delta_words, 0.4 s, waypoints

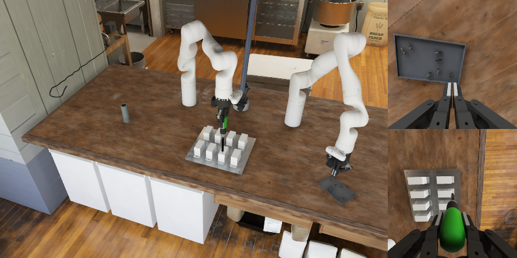R 109 913 1196, 1 100 -1, -40 0 -91, 34. L 637 1131 1074, 0 100 0, -60 -1 80, 2. Camera 1190, -2 62 78, 100 3 0

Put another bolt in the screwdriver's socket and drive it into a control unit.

R left 6 down 48 near 5 ccw 1 close 10 L right 3 down 14 tipaway 0 open 4
